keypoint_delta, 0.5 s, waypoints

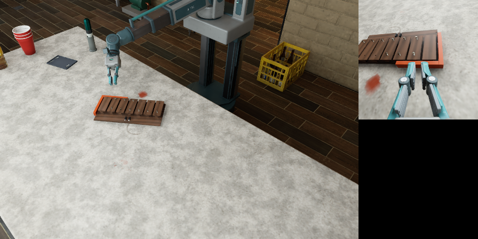R -331 863 1209, 7 44 -90, -99 14 -1, 10. Base. Camera 936, 0 68 73, 100 0 0

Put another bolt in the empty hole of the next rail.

R339459595488591571488589579
